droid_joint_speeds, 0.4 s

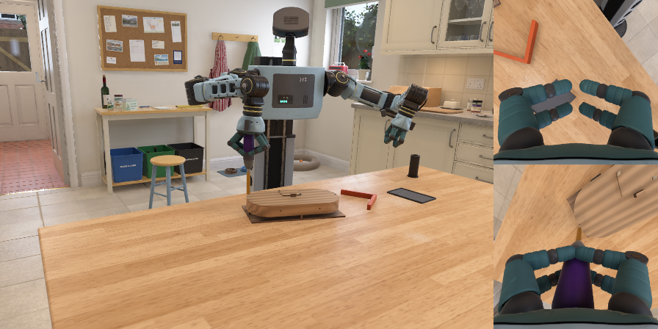R joints 80 54 -73 83 79 -99 -29, 538 -346 951, 1 -7 -100, 57 82 -5, 0, tips 19 -7 105, 19 6 103, -19 13 107, -19 -13 109. L joints 35 64 -28 107 93 -104 4, 405 292 932, -17 -30 -94, -87 50 0, 8, tips 19 12 109, 19 -12 109, -19 -12 109, -19 12 109. Torso joints 674. Base. Camera 1640 -727 1228, -92 31 -25, 32 95 2

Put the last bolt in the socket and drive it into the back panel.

[-0.03, 0.04, 0.00, 0.09, 0.00, 0.01, 0.05, 1.00, 0.000, 0.000, 0.000, 0.000, 0.000, 0.000, 0.000, 0.000, 0.000, 0.000, 0.000, 0.000, 0.00, 0.00, 0.00, 0.00, 0.00, 0.00, 0.00, 0.93, 0.000, 0.000, 0.000, 0.000, 0.000, 0.000, 0.000, 0.000, 0.000, 0.000, 0.000, 0.000, 0.000, 0.000, 0.000, 0.000]
